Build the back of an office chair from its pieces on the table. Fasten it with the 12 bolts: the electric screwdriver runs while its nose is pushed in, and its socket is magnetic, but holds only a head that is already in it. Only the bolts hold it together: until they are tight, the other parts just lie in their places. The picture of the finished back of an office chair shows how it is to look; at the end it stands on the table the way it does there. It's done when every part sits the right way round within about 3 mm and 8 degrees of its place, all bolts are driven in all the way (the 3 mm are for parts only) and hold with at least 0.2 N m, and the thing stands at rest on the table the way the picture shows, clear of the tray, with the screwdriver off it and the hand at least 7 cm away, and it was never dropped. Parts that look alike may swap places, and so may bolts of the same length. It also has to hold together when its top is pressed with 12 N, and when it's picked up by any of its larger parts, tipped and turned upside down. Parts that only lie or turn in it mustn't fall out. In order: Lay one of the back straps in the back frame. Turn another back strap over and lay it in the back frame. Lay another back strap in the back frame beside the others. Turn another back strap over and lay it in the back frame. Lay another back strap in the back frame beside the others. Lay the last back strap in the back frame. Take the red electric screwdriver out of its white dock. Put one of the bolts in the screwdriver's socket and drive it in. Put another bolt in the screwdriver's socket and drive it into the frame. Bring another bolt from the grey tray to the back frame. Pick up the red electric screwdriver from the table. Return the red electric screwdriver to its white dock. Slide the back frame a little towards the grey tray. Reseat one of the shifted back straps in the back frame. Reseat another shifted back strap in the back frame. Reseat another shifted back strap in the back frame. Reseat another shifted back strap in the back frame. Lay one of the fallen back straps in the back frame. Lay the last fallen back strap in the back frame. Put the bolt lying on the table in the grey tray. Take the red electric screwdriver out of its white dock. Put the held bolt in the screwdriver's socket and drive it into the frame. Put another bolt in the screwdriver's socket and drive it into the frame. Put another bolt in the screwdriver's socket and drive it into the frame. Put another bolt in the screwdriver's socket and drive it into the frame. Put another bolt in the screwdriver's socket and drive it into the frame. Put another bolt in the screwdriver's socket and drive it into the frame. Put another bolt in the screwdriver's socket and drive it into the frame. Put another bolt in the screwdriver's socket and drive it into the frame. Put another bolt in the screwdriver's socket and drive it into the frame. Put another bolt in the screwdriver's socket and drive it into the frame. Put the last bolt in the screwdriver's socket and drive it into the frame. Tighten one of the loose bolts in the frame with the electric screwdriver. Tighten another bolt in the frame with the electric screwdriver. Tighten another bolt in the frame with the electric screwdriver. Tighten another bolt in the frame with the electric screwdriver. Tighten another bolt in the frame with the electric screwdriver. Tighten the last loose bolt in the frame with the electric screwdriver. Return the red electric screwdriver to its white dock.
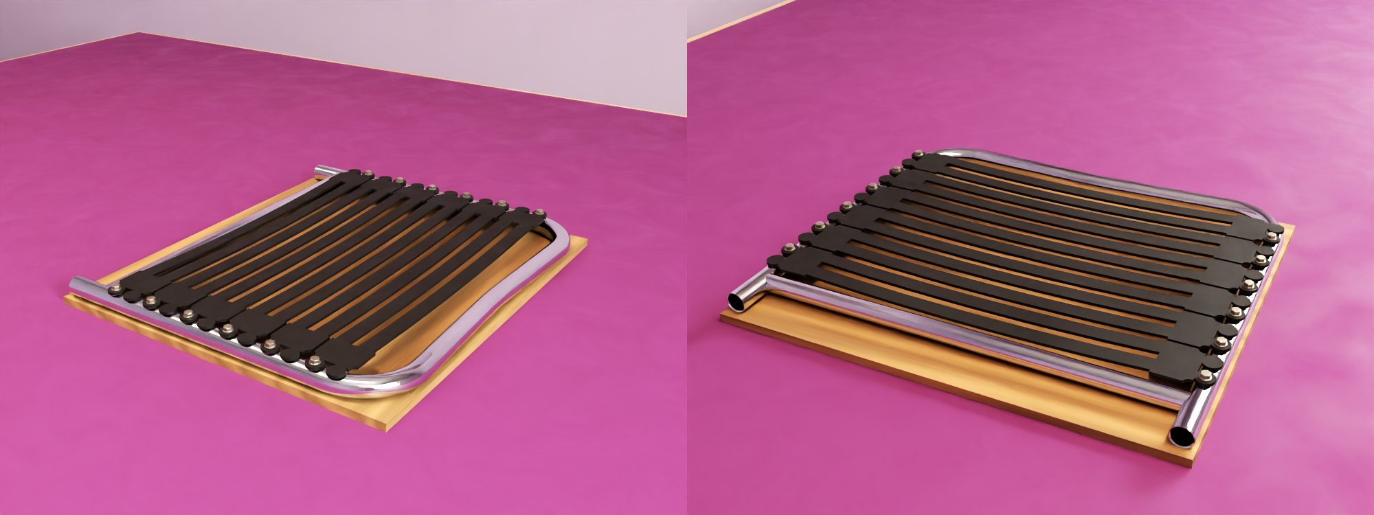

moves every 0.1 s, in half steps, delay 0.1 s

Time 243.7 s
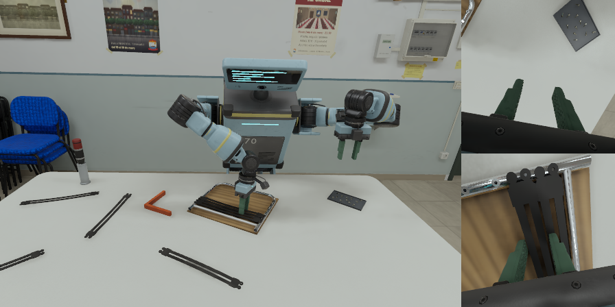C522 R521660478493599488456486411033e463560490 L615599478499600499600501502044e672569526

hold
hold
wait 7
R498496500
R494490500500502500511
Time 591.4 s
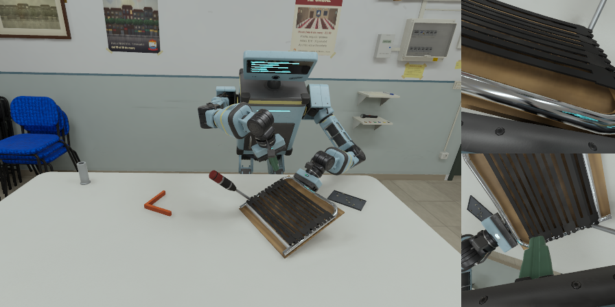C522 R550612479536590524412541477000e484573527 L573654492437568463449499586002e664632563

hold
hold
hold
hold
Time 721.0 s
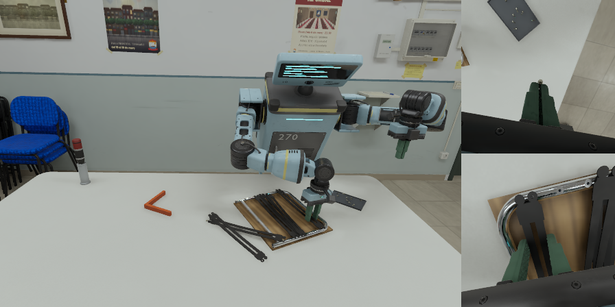C522 R587660467492600498410492458027e518602493 L667599482499600499600501502002e723573528

R500502500502500500515
R500502500502500500506
R500502500
hold
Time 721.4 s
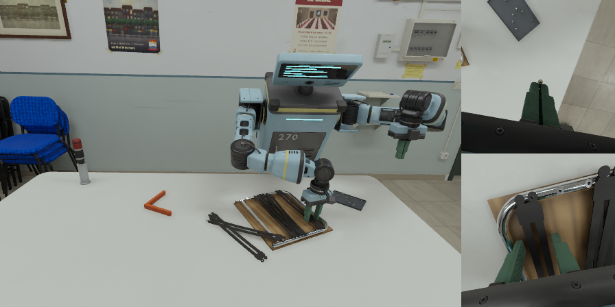C522 R587661467492600499410492458033e518603493 L667599482499600499600501502002e723573528

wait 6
R500498500
R500496500
R498490498
R491482491498502502500
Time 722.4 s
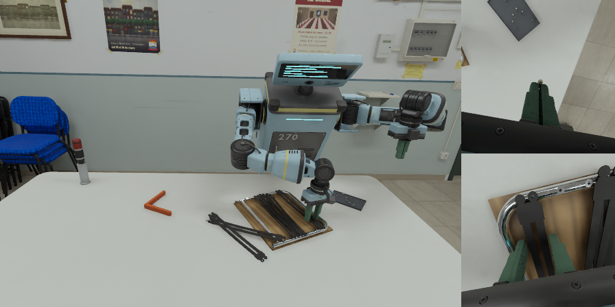C522 R587660467492600499410492458033e518602493 L667599482499600499600501502002e723573528

R482476479498504502504
R471470468498506502500
R462468457498508502500
R456472447496510504500
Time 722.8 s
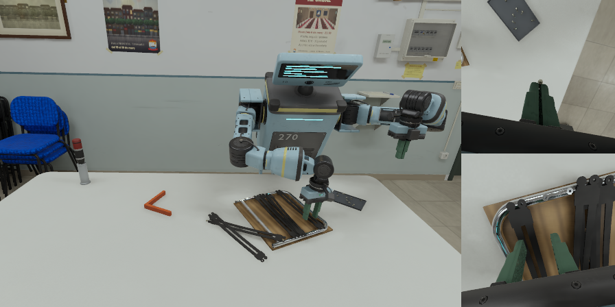C522 R583655463491600498409491460037e516599492 L667599482499600499600501502002e723573528

R452478446496510504500
R456478451496510504500
R467482461496508502500
R478488474496506502500
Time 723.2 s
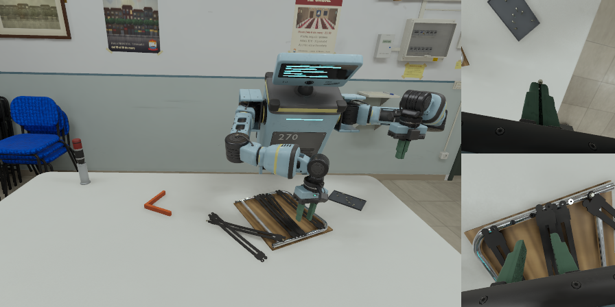C522 R573650451488599496406487468037e513595491 L667599482499600499600501502002e723573528

R485494483
hold
hold
hold
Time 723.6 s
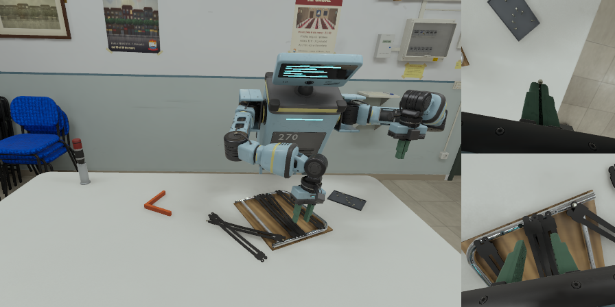C522 R570648447487599495406486470037e512593491 L667599482499600499600501502002e723573528

hold
R500500500
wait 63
R500502502
R500504504
R499510510500500498500
R495516518500500496500
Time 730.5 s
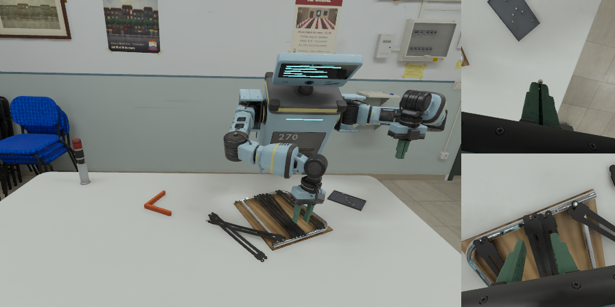C522 R570649448487599495406486470037e512594491 L667599482499600499600501502002e723573528

R494522523500500496500
R494526525500500496500
R494530525
R494528523502502498500
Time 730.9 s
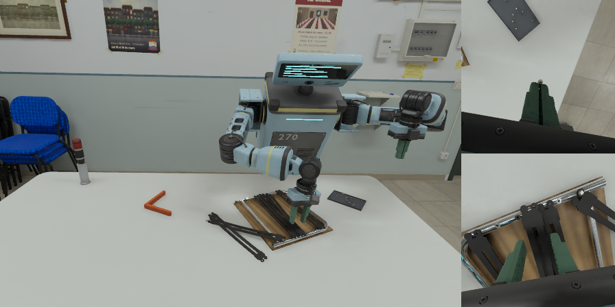C522 R568654453490599495405489470037e507597493 L667599482499600499600501502002e723573528

R493524517502502498500
R497520508
R498514502
hold
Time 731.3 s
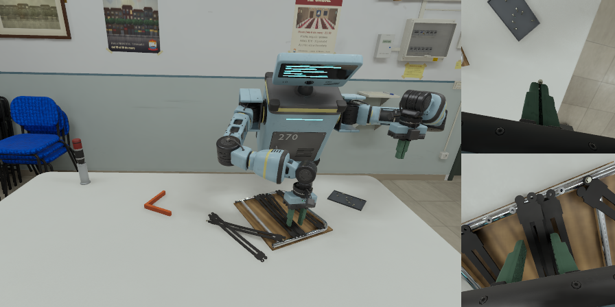C522 R567659456491599495405490471037e505600495 L667599482499600499600501502002e723573528

R500502500
hold
hold
hold
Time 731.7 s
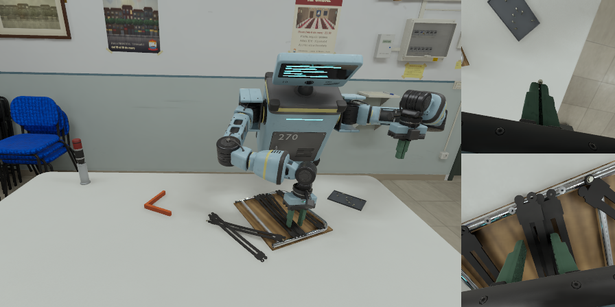C522 R567659456491599496405490471037e505600495 L667599482499600499600501502002e723573528

hold
hold
R500502498
R500504498
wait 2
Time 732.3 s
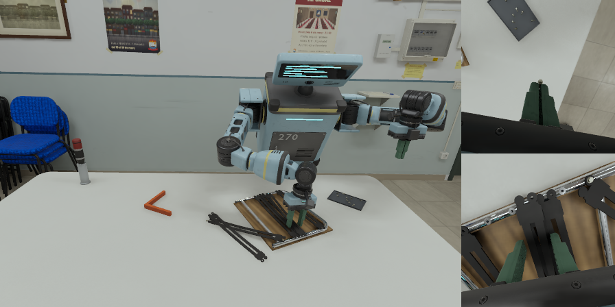C522 R567660456491599496405490471037e505601495 L667599482499600499600501502002e723573528

hold
hold
hold
R500504500500500500496
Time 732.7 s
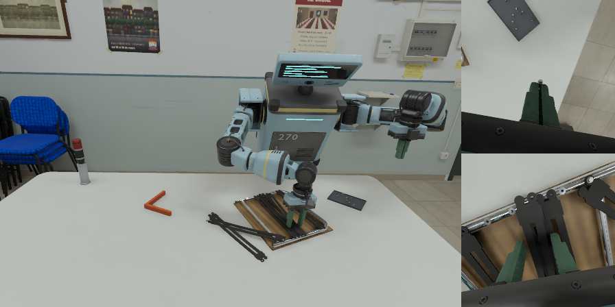C522 R567660456490599496405490471037e505601495 L667599482499600499600501502002e723573528

hold
R502504500500498498496
hold
R500504500500500500496
